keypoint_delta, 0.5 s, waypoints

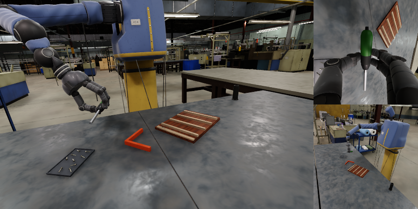R -251 196 600, 59 80 9, 81 -59 -3, 21, tips 0 -22 176, 15 21 178, -15 22 177. Base. Camera 374, -2 31 95, 100 6 0

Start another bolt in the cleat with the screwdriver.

R463505457433519511406550544t500526489i500480493m500481493
